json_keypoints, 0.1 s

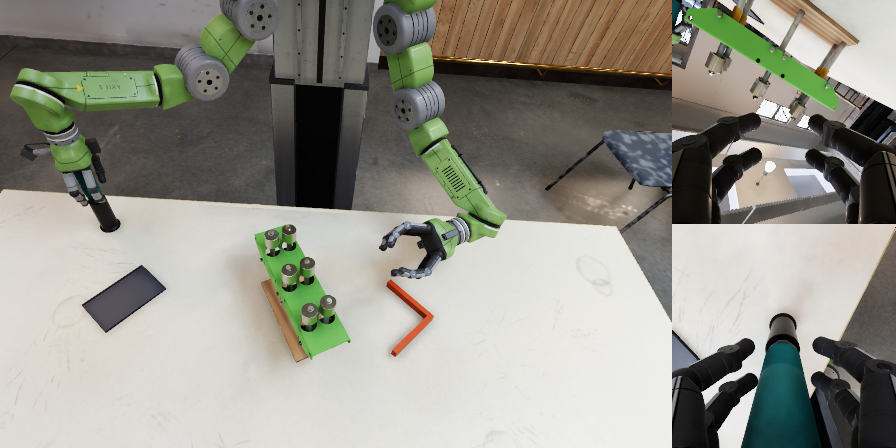R 286 -513 888, -1 1 -100, -94 -34 0, 51, tips 18 -34 147, 18 34 146, -18 34 147, -18 -34 146. L 458 184 916, 50 -87 -1, 75 43 -50, 42, tips 18 29 147, 18 -29 147, -18 -29 146, -18 29 147. Base. Camera 970 25 1591, -66 4 -75, -2 100 7
{"right": {"points": [286.3, -513.6, 1007.8, 319.2, -500.4, 887.7, 252.1, -524.9, 887.9], "thumb": [18.4, -33.6, 146.8], "index": [18.4, 33.9, 146.5], "middle": [-18.4, 33.8, 146.5], "ring": [-18.4, -34.0, 146.4]}, "left": {"points": [398.0, 288.3, 916.6, 481.0, 197.7, 900.4, 434.5, 170.8, 931.5], "thumb": [18.4, 29.1, 146.6], "index": [18.4, -29.0, 146.6], "middle": [-18.4, -28.9, 146.4], "ring": [-18.4, 29.2, 146.5]}, "base": [0.0, 0.0, 0.000]}

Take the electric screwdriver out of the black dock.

{"right": {"points": [286.6, -513.6, 1007.5, 320.0, -500.9, 887.4, 252.5, -525.5, 887.5], "thumb": [18.4, -33.8, 146.9], "index": [18.4, 34.2, 146.5], "middle": [-18.4, 34.4, 146.6], "ring": [-18.4, -34.5, 146.7]}, "left": {"points": [397.9, 288.3, 917.2, 480.8, 197.6, 901.2, 434.6, 170.9, 932.1], "thumb": [18.4, 28.2, 146.9], "index": [18.4, -28.6, 146.7], "middle": [-18.4, -29.5, 146.3], "ring": [-18.4, 29.9, 146.6]}, "base": [0.2, 0.0, 0.000]}
